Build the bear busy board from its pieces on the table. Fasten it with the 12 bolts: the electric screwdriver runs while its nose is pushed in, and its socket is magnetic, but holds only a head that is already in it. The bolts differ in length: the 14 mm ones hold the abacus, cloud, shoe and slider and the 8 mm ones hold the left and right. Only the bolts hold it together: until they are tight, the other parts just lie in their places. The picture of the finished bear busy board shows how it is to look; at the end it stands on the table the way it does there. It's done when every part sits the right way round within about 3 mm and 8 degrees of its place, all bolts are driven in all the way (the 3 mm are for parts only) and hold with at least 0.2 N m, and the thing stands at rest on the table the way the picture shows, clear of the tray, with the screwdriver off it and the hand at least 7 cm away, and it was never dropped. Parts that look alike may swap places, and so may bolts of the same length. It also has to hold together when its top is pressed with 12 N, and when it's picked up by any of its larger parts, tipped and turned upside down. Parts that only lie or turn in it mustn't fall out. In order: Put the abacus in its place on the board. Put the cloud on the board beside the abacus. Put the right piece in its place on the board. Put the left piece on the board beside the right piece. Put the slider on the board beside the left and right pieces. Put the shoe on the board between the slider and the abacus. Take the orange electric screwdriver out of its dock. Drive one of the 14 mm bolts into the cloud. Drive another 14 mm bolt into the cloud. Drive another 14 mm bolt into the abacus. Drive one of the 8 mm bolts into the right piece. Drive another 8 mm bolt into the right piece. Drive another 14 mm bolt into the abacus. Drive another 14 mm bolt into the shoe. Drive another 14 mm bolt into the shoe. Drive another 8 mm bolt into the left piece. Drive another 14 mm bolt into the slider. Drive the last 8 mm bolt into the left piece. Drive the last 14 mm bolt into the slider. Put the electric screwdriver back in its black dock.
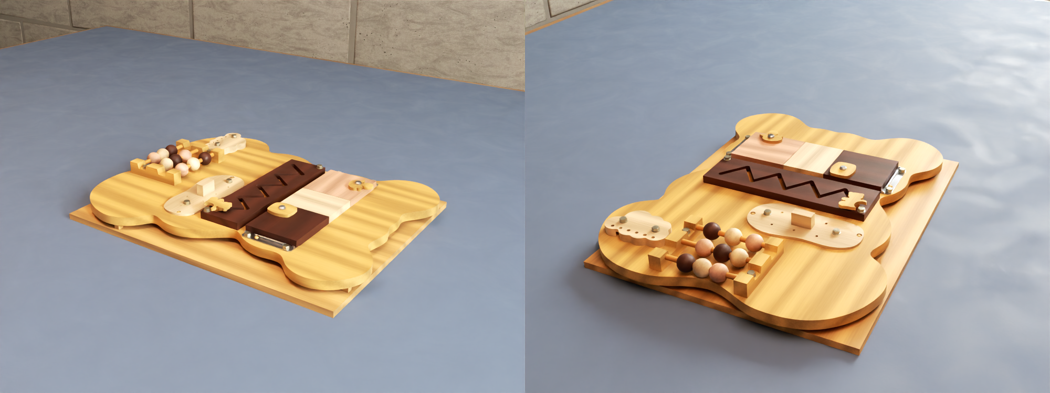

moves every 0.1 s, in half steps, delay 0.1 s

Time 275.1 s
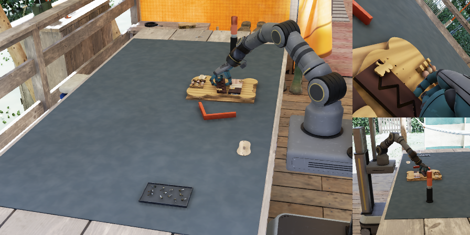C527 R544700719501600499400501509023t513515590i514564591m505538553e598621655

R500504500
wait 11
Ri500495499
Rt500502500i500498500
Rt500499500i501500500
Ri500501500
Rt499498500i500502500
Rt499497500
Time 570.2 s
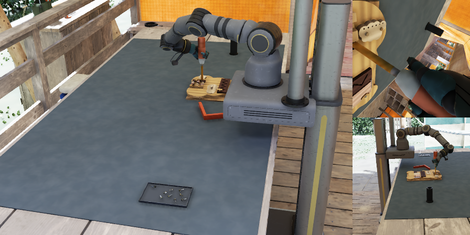C527 R533670731584539462538509592000t557579566i517526569m504520557e519610665

hold
hold
R498506500
hold
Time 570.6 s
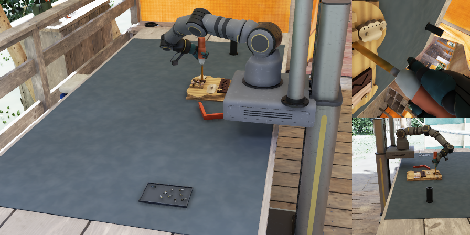C527 R533670731584539462538509592000t557579566i517526569m504520557e519610665

hold
hold
hold
hold
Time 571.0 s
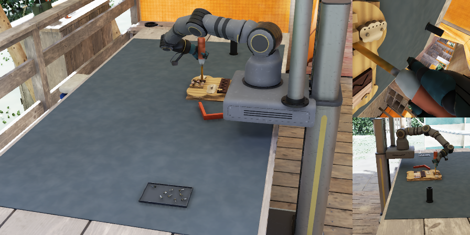C527 R533670731584539462538508592000t557579566i517526569m504520557e519611665

R500506500
hold
hold
hold
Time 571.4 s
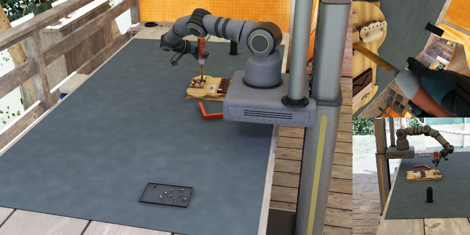C527 R533671731584539462538508592000t557579566i517526569m504520557e519611665

hold
hold
hold
hold
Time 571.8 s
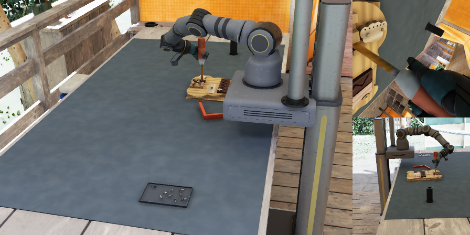C527 R533671731584539462538508592000t557579566i517526569m504520557e519611665

hold
R500506500
hold
hold
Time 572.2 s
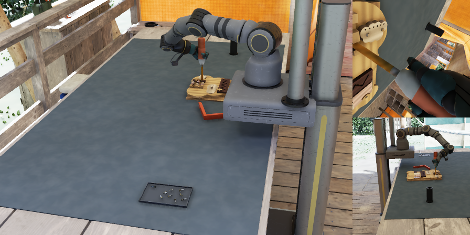C527 R533671731584539462538508592000t557579566i517526569m504520557e519611665

hold
hold
hold
hold
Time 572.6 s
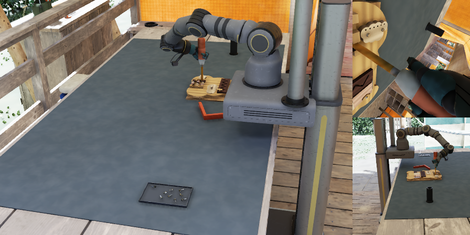C527 R533671731584539462538508592000t557579566i517526569m504520557e519611665

R500506500
hold
hold
hold
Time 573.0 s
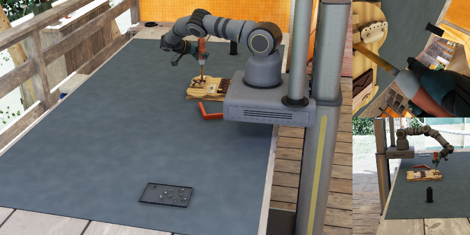C527 R533671731584539462538508592000t557579566i517526569m504520557e519611665

hold
hold
hold
hold
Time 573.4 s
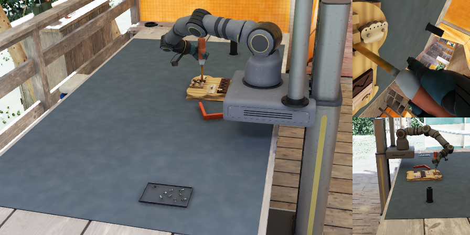C527 R533671731584539462538508592000t557579566i517527570m504521557e519611665

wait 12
R500500500498496500500
R500496500
R500494500498496500500
R500492500
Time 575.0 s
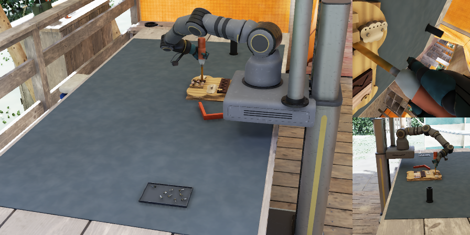C527 R533671731584539463537509593000t557579566i517527570m504521557e519610664

R500490500
R500488500
R500486500
R500488500
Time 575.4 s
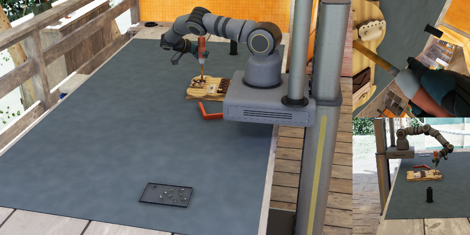C527 R533669731585538463536509593000t557579565i517527570m504521558e519609664

R500488500
hold
R498494500502500500500
hold
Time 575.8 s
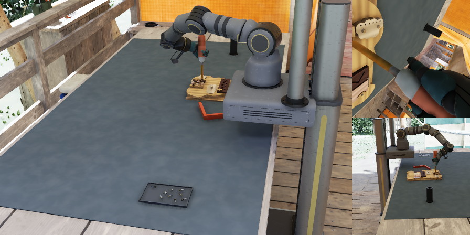C527 R533668731585538463536509593000t557579565i517527570m504521558e519608663

R500498502
hold
hold
hold
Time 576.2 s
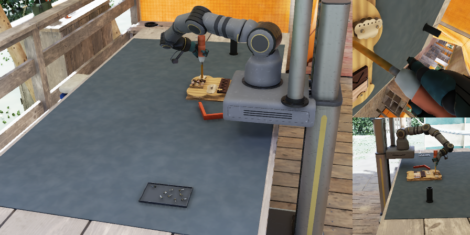C527 R533668731585538464536509593000t557579565i517527570m504521558e519608663

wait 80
R497486487500494500500
R491472467500488498500
R484464441499480496500
R478470420499474494500
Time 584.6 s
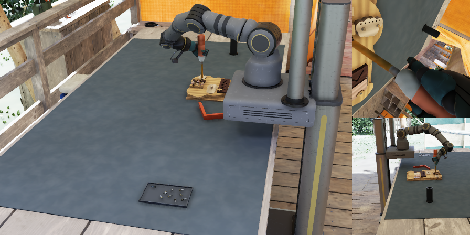C527 R533666729586538466533509594000t557579565i517527570m504521558e517605660

R474478402497468493500
R472482394497466493500
R474484390498464491500
R474488390498464491500
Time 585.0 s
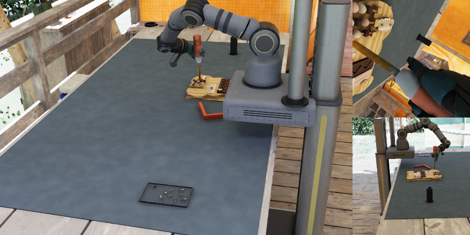C527 R529661714593534483515509598000t557579565i517527570m504521558e514593643

R476492391499464494500
R475494388499464496500
R475496388499464496500
R475496388499462496500
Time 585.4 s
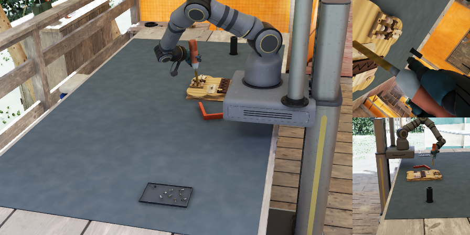C527 R524659694595529505492509599000t557579565i517527570m504521558e517585624

R473498388499462496500
R473498386501462496500
R473500386500460498500
R475500386500460498500
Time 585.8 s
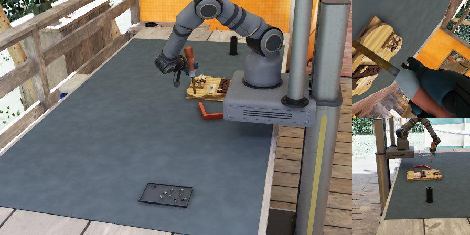C527 R519659674592527528468510594000t557579565i517527570m504521558e524579610

R475500386500460498500
R477500387502460500500
R478500385502458500500
R478498383502458500500
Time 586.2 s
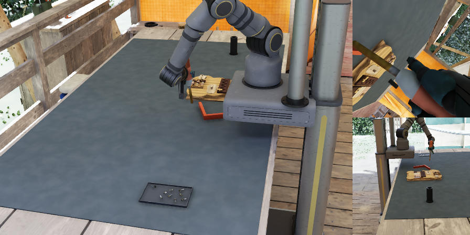C527 R515659654582525551445509583000t557579565i517527570m504521558e532576599

R478498385504458501500
R478500385504458501500
R477500387504458501500
R478502385502458500500
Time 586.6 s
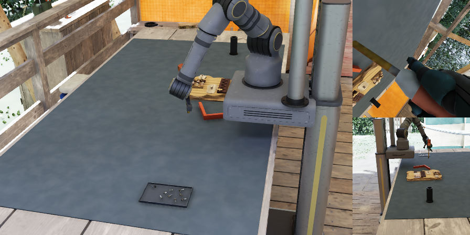C527 R510659633565524572425507565000t557579565i517527569m504521557e540577591

R476502384502456500500
R478502385500456500500
R477502387500456500500
R475504386500456500500
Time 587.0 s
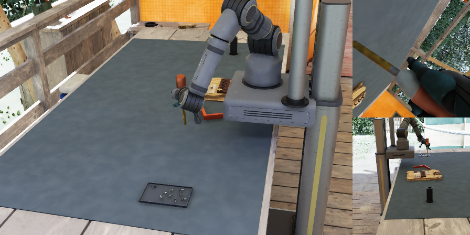C527 R505660612543522588410506542000t557579565i517527569m504521557e546579584

R475504386500456500500
R473504386498456500500
R471504387497458497500
R471504389497458497500
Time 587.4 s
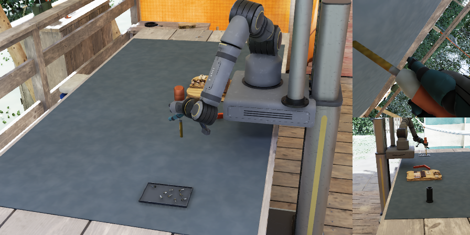C527 R500661591517522596402507516000t557579565i517527569m504521557e550584578

R469506389495456497500
R468506391493456496500
R466508390493458496500
R466510392491458496500
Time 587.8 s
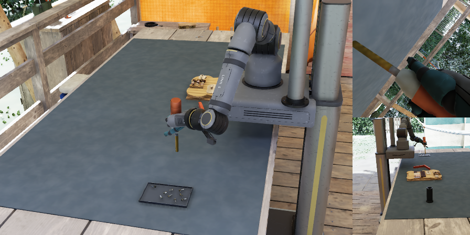C527 R493662571492524597401509490000t557579565i517527569m504521557e553589574

R464512392491458496500
R466516392489458496500
R463518394487458495500
R463520396487458495500
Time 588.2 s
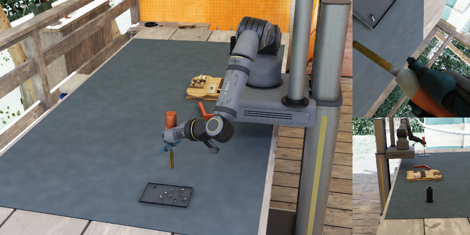C527 R487665550469529590407510465000t557579565i517527569m504521557e554595571

R464522409487462495500
R470526422489468496500
R478520450490478498500
R487510477494488499500
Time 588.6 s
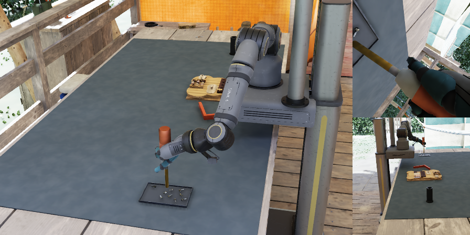C527 R480669532450536579418510444000t557579565i517527569m504521557e553602569

hold
hold
hold
R500498502
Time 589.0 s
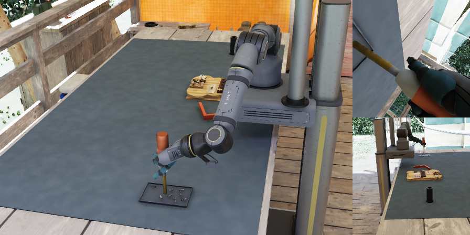C527 R479671529446538576421509439000t557579565i517527569m504521557e552604569

hold
R500498502498500498500
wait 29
R501498504
R501502525
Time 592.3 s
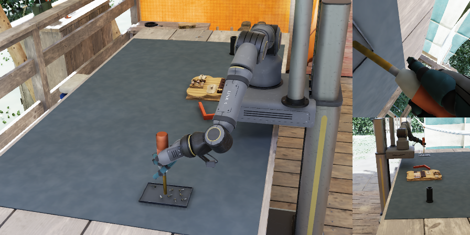C527 R479671529446538575421509439000t557579565i517527569m504521557e552604569

R500508547
R500512547
R500514531
R499512514
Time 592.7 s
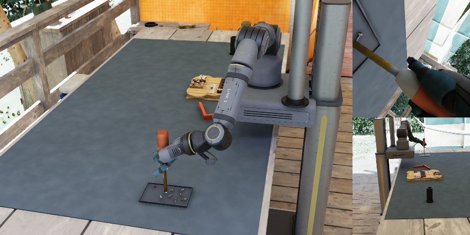C527 R479673535446538575421509439000t557579565i517527569m504521557e553600570

R499510506498502500500
R499508504
hold
R498502502498498498500
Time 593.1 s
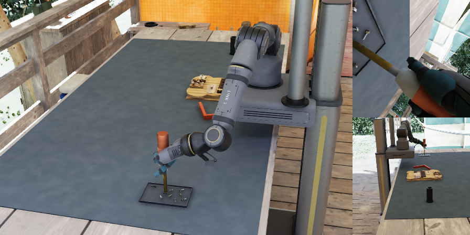C527 R479675536447538575421509440000t557579565i517527569m504521557e553601569

R496500501498496498500
R488500499498490500500
R480500496500486500500
R475500493500480500500
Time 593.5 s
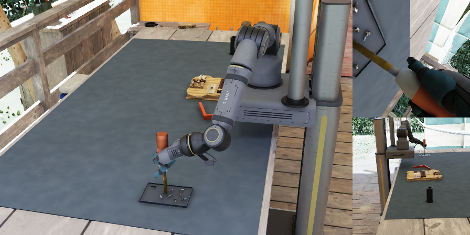C527 R478675536445539574422509438000t557579565i517526569m504521557e553600570

R471500492500478500500
R469500491500476500500
R467500491500474500500
R468500489500474500500
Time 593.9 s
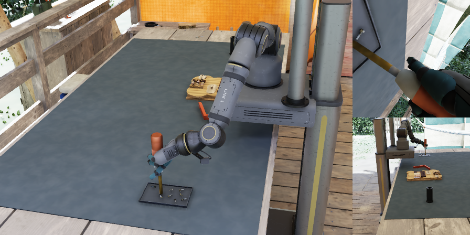C527 R473675534436539566431509428000t557579565i517526569m504521557e552599570

R468500489500474500500
R470500487498474500500
R470500485498474502500
R471498484500474502500
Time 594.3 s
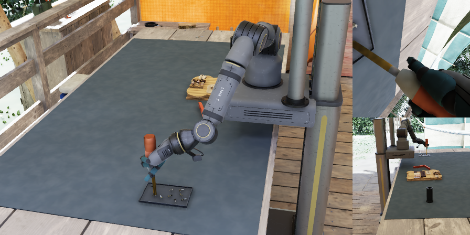C527 R467675531426539555444509418000t557579565i517526569m504521557e551598571

R471498484500474502500
R471500484500474502500
R473500484500476500500
R476500487500480500500
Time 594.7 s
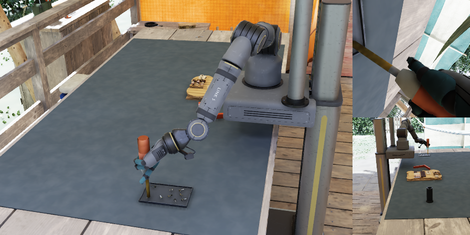C527 R461675528418539542458509410000t557579565i517526569m504521557e550598571

R482500490500484500500
R485498493
R489498496498494502500
R490498498
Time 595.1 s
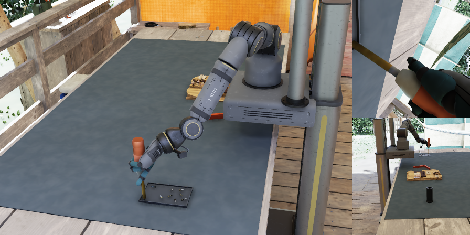C527 R458675525414539534467509406000t557579565i517526569m504521557e548599572

R492498498
R494496499500500500500
R496494499
hold
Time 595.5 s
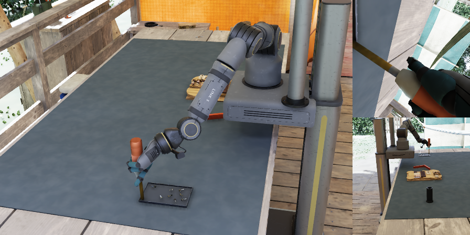C527 R456675524414539532469509405000t558579565i517526569m504521557e548599572

hold
hold
R500496502
hold
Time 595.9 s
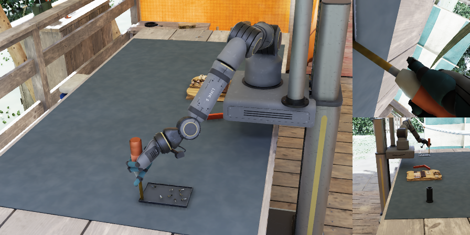C527 R456675524414539532469509406000t558579565i517526569m504521557e548599572

hold
hold
hold
hold
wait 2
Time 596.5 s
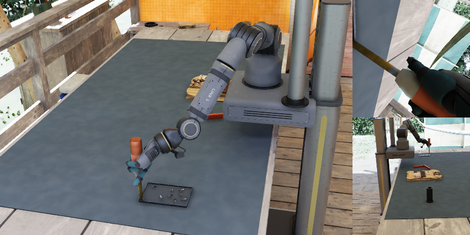C527 R456675524414539532468509406000t558579565i517526569m504521557e548599572

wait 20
R503492505
R505486507
R504480509497504497500
R501478513493510496500
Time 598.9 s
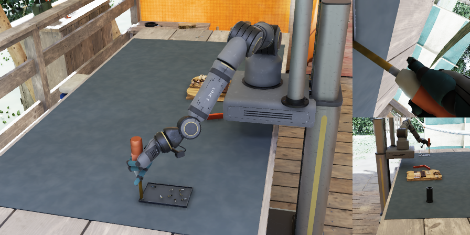C527 R457674524414539532469509405000t558579565i517526569m504521557e548598572

R500480518489520494500
R501482525483528492500
R502484529480534490500
R502484531478536489500
